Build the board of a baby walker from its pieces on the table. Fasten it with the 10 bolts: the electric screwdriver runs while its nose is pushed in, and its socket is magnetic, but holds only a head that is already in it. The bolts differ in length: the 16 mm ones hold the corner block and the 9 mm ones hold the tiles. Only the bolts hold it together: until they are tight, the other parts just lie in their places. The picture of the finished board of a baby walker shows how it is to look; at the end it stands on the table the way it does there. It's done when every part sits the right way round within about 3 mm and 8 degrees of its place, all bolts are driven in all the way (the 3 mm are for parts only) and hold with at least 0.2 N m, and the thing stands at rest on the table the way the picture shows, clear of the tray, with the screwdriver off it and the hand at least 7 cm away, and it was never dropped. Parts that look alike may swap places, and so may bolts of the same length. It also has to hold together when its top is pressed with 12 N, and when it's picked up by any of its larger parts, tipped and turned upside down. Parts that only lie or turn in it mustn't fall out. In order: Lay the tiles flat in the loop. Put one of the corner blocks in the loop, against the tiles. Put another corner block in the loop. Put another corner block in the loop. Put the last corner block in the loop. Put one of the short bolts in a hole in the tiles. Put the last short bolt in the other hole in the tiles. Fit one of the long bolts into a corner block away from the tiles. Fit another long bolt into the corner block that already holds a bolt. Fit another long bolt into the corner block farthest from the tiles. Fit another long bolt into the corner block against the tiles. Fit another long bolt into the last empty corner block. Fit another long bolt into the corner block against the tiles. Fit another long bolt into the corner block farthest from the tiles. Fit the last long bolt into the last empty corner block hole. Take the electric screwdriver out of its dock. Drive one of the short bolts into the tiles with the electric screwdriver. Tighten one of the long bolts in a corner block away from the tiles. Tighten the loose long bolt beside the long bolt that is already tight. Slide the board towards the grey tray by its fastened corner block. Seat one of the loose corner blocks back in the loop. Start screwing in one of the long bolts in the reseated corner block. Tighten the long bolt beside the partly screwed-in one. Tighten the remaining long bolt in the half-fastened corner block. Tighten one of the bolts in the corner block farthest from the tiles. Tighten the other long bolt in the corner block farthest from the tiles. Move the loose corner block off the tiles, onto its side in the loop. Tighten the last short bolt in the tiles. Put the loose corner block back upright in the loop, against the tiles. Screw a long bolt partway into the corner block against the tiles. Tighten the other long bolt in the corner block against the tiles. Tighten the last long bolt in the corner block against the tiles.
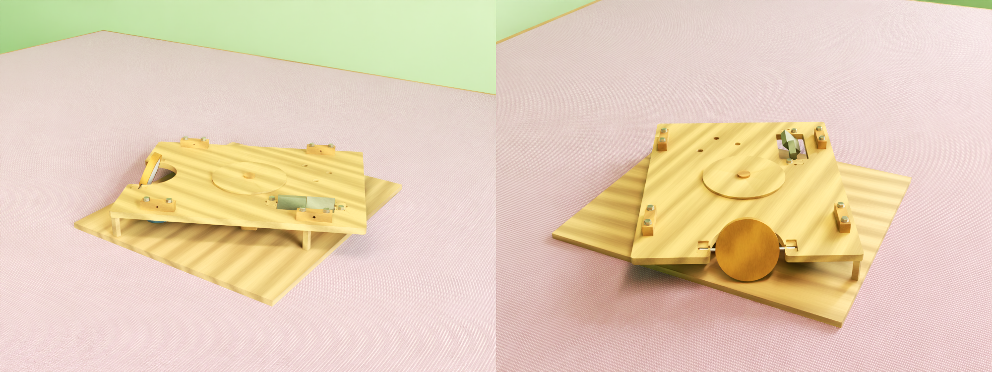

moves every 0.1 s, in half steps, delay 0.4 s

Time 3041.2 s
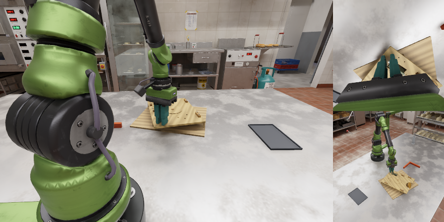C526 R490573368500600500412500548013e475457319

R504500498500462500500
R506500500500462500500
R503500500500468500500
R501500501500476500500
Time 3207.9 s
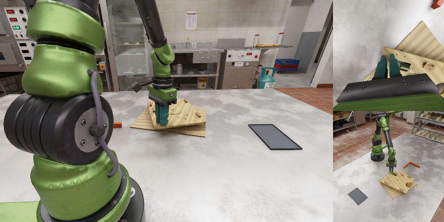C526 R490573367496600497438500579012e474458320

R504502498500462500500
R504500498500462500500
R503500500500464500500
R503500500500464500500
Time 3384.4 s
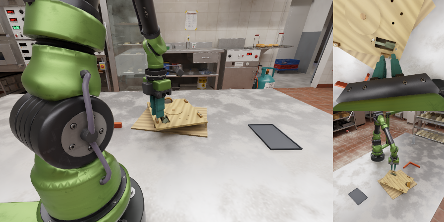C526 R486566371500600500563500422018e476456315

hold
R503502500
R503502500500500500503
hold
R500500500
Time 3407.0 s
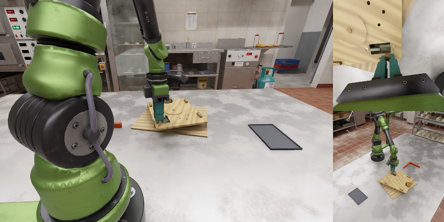C526 R487569370500600500532500405013e476457317

R500500500500500500497
hold
hold
R499500499500500500507
R499500499500500500507
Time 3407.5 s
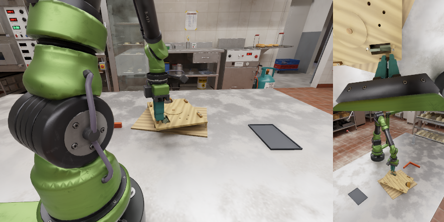C526 R487569370500600500532500405009e476457317

R500500500499500499507
hold
R500500500500500500500
hold
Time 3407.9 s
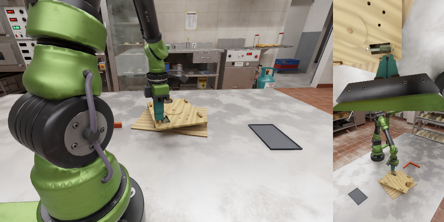C526 R487569370500600500532500405005e476456317

hold
hold
hold
hold
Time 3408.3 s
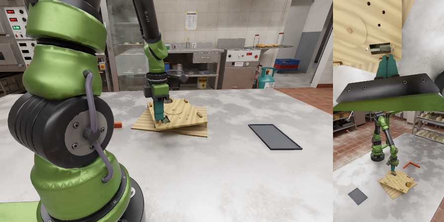C526 R487569370500600499532499405005e476457317

hold
hold
hold
hold
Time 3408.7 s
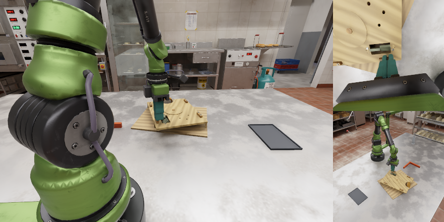C526 R487569370500600499532499405005e476457317

R500502500
hold
R499502499500508500500
R500504497500520500500
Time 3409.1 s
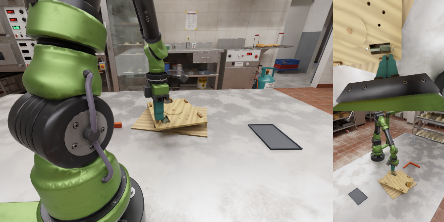C526 R487569370500600499532499405005e476457317

R498504496500534500500
R498504496500548500500
R498504496500556500500
R498504496499556501500
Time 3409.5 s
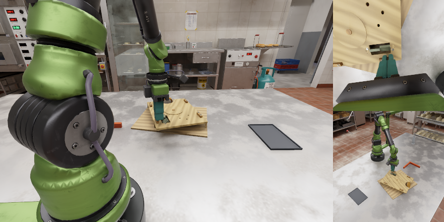C526 R487569370500600500528500404005e476457317

R498504496499556501500
R498504496500558500500
R497504497500558500500
R497504497500556500500
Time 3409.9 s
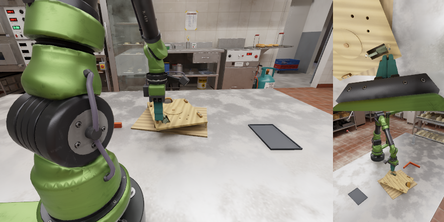C526 R487569369501600500494500400005e475456317

R497502497500556500500
R497502497500558500500
R497502497499558501500
R497502497500556503500
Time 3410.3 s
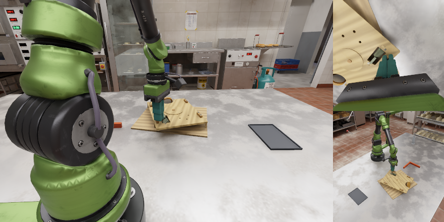C526 R487569369500600500454500411005e473456317

R497502497500556500500
R497502500500556500500
R497502500500548500500
R499502501500536500500
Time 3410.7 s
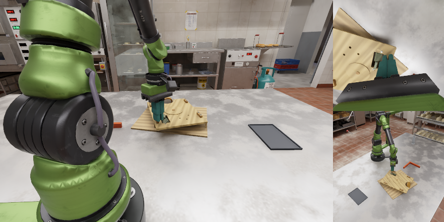C526 R487569368500600499422500437005e471456317

R500502500500522500500
hold
hold
hold
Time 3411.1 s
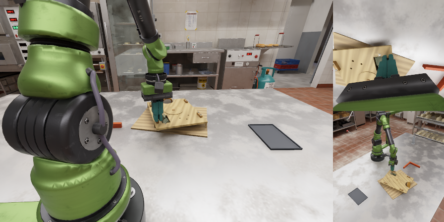C526 R486569368500600499405500470005e470456317

hold
R500502500500498500514
R500502500500498500506
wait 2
R501500501500500500497
R501496501
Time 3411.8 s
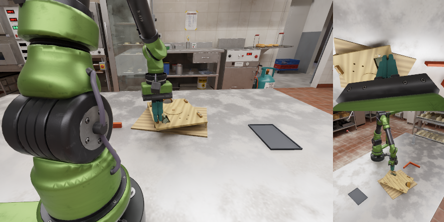C526 R486569368500600499403500476005e470456317

R500490500
R500490500
R501492501501500499497
hold
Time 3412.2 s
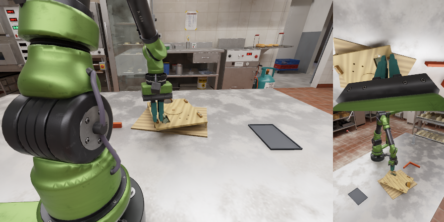C526 R486569368500600499403500476011e470456317

R500498500500500500500
R500500500499488501508
R500500500500470500500
R500500500500450500500
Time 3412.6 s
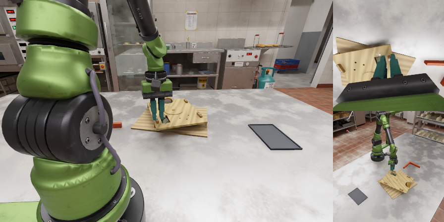C526 R487568368500600500403500476015e469455316

R503500500500434500500
R504502501500426500500
R503500503500424500500
R502500504500426500500
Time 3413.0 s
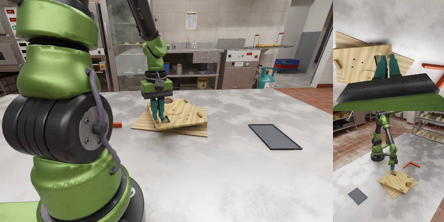C526 R487568368500600500407500462011e470455316

R500500503500426500500
R500500503500424500500
R499500504500424500500
R500500506500426500500
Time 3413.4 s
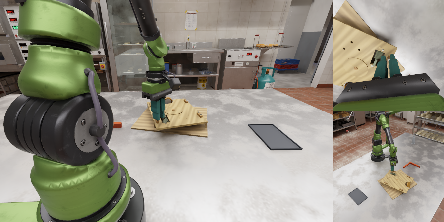C526 R487568369500600500440500420013e472455316

R502500504500428500500
R500500503500440500500
R500500503500454500500
R501500501500474500500
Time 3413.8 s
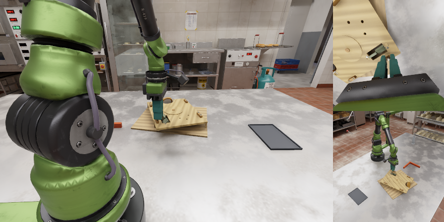C526 R487568369500600500491500400013e473456316

hold
hold
hold
hold
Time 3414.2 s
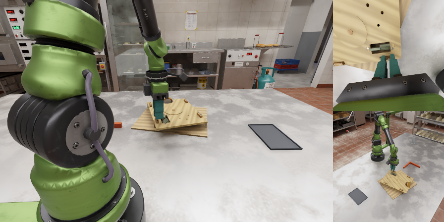C526 R487568370500600500531500405013e475456316

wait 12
R500502500
R500506500
R500506500
R499506499
hold
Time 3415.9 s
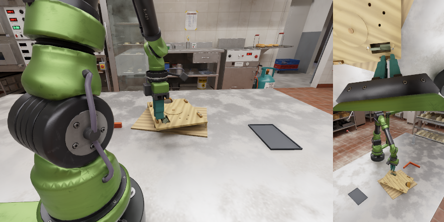C526 R487568370500600500532500405013e475456316

R500502500
hold
R501500501
hold
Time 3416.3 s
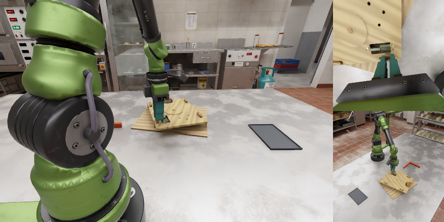C526 R487569370500600500532500405013e476456317

hold
hold
hold
R500502500
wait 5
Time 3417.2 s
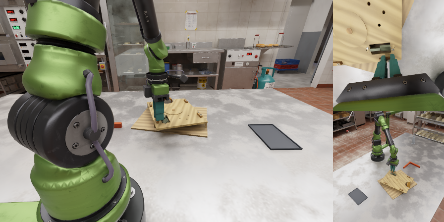C526 R487569370500600500532500405013e476456317

hold
R501500501500500500497
hold
R500500500
hold
R500500500500500500497
R500500500
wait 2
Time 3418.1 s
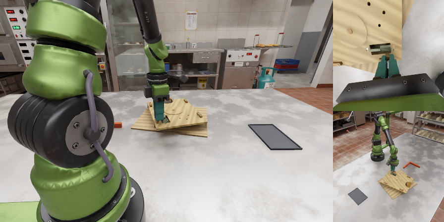C526 R487569370500600500532500405009e476457317

hold
R500500500500500500507
hold
hold
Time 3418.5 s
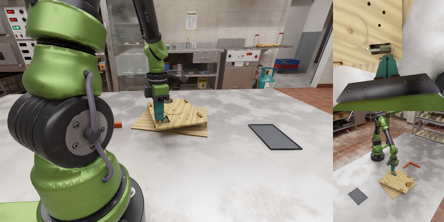C526 R487569370500600500532500405006e476457317

hold
hold
hold
hold
hold
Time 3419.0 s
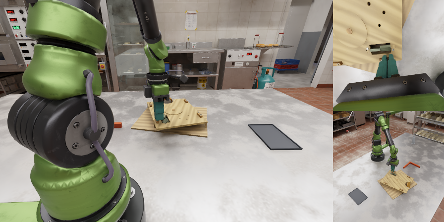C526 R487569370500600500532500405006e476457317

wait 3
R500502500
R500502500500504500500
R500502497500516500500
R500502497500530500500
R500502497500544500500
R500502497500552500500
R500502497500556500500
R500502497500556500500
R498502496500556500500
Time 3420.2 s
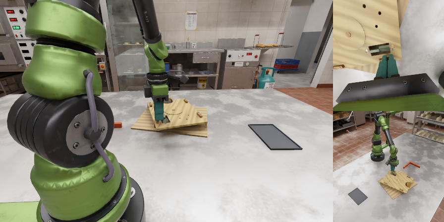C526 R487569370500600500521500402006e475456317

R498502496499556499500
R500502497499556499500
R500502497500556500500
R499502499500556500500
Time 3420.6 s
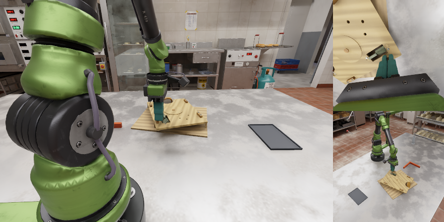C526 R488569369500600500482500402006e474456317

R496502499500556500500
R496502499500556500500
R496502499500556500500
R496502499500556500500
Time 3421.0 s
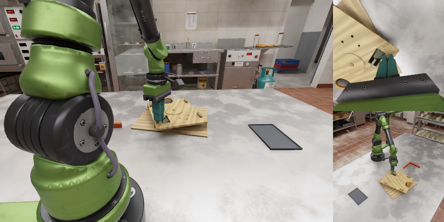C526 R487569369500600499448500415006e472456317

R496502499501552501500
R496502499501540501500
R497502500500526500500
hold
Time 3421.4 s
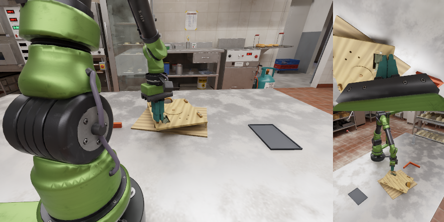C526 R487569368500600499418500443006e471456317

hold
hold
hold
R499502501501500501514
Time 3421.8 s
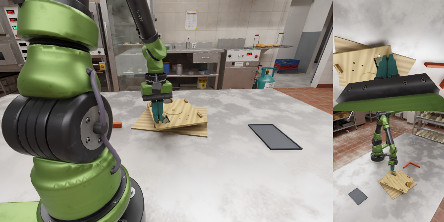C526 R486569368500600500403500475006e469456317

R499502501501500501505
hold
hold
R500500500500498500497
hold
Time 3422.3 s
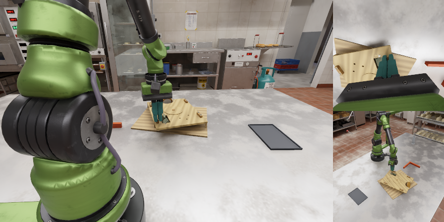C526 R486569368500600500403500477008e469456317

hold
R500496500
R500492500500502500500
R500490500500502500497
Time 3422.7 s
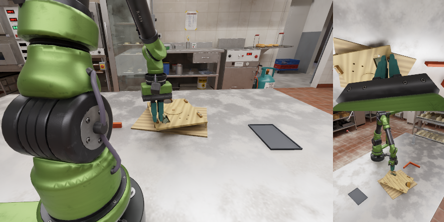C526 R486570368500600500403500476011e469456317

R500492500
R500494500
R501496499
R501498499500490500500
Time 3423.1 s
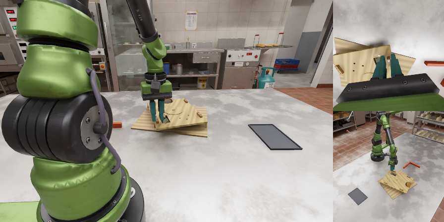C526 R486569368500600500403500477017e469456317

R503500500500476500500
R503502500500456500500
R503502500499438499500
R501502501499428499503
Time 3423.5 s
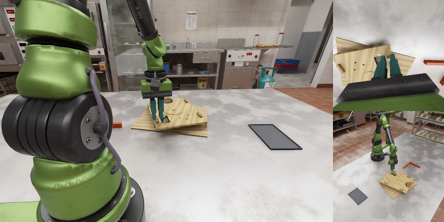C526 R486567368500600500403500476014e469455316

R503500503499424501500
R503500503499424501500
R502500504500426500500
R502500504500426500503
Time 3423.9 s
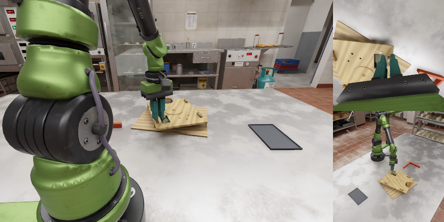C526 R487568368501600500418500443014e470455316

R502500504500426500497
R500500503500424500500
R499500504500424500500
R500498506500436500500
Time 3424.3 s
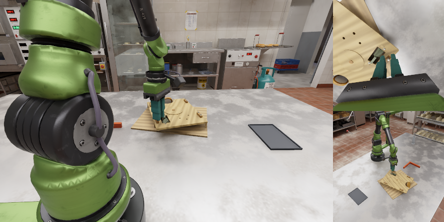C526 R487568369500600499460499408017e472456316

R502498504500450500500
R500500503500468500500
hold
hold
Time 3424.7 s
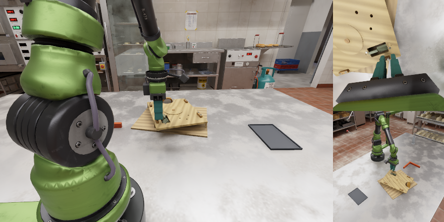C526 R487568370500600499514499401013e474456316

hold
R500500500500500500503
hold
hold
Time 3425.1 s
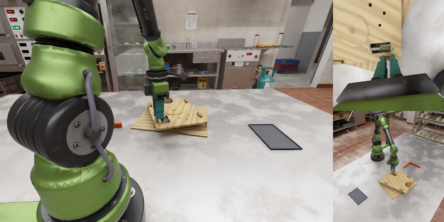C526 R487568370501600499532499405014e475456316

hold
R500500500500500500503
R500500500500500500497
hold
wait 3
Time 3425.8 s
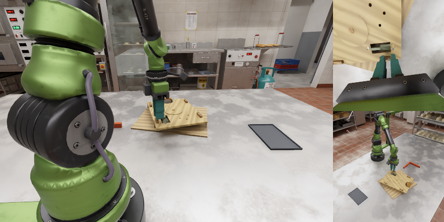C526 R487568370501600499533499405017e475456316

hold
hold
R500500500500500500503
hold
hold
R500500500500500500497
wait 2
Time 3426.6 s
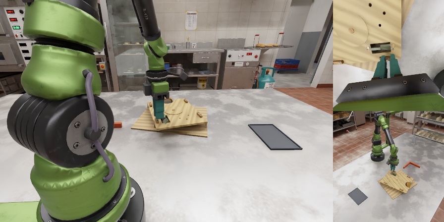C526 R487568370501600499532499405014e475456316

hold
hold
hold
hold
hold
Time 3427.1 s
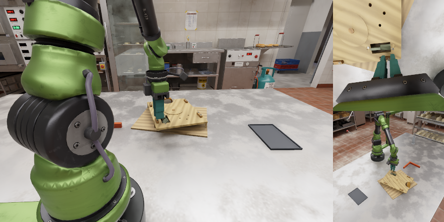C526 R487568370501600499532499405013e475456316

R500500500500500500503
hold
hold
hold
R500500500500500500497
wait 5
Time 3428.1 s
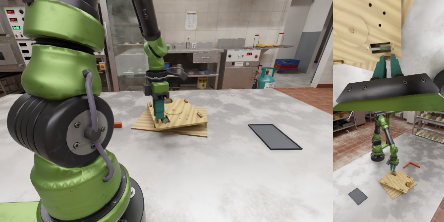C526 R487568370501600499532499405017e475456316

hold
hold
R500500500500500500503
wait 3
R500500500500500500497
hold
hold
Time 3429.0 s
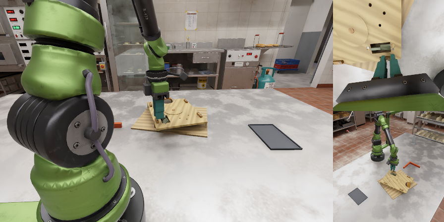C526 R487568370501600499532499405014e475456316

hold
hold
hold
hold
hold
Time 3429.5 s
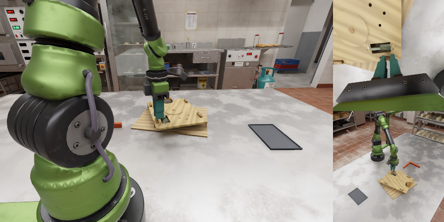C526 R487568370501600499532499405014e475456316

R500500500500500500503
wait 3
R500500500500500500503
R500500500500500500497
hold
R499502499
R499504499
R500506500
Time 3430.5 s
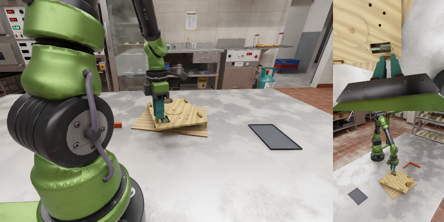C526 R487568370501600499532499405017e475456316

R501506501
R500506503
R499504501500500500503
R499504501
